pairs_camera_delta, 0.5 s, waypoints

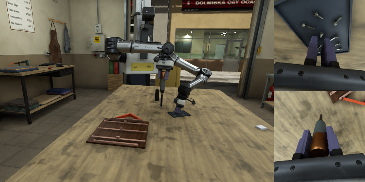R 161 -84 967, -13 99 8, -86 -15 48, 30. L 316 155 1224, -22 93 28, -19 24 -95, 12. Base. Camera 1235, 2 -97 -25

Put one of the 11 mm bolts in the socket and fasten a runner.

R: position x=+0 y=-1 z=+0 grip=-30 | L: position x=-1 y=+8 z=+2 | base forward=+0 left=+0 turn_left=+0.0
